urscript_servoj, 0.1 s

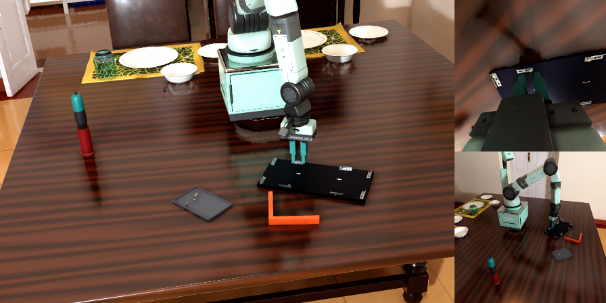R joints -2 51 10 123 -33 10 -109, 363 47 41, -4 3 -100, 49 87 1, 19. Camera 1885 -324 947, -87 9 -49, 14 99 -6
servoj([-0.0400, 0.8964, 0.1684, 2.1469, -0.5844, 0.1730, -1.9039])
rq_move(203)

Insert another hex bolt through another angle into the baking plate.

servoj([0.0469, 0.8387, 0.2028, 2.1625, -0.5827, 0.2252, -1.9289])
rq_move(214)
